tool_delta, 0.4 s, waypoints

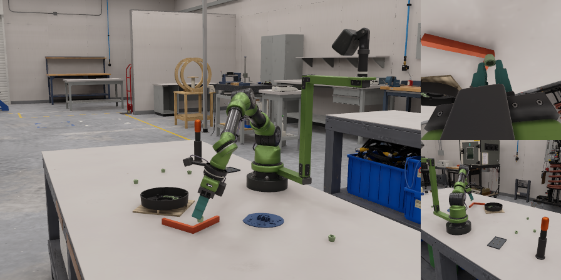R -38 448 1287, -37 93 4, -11 0 -99, 19. Camera 513, 0 17 98, 100 0 0

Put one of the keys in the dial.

R416383513509501520492
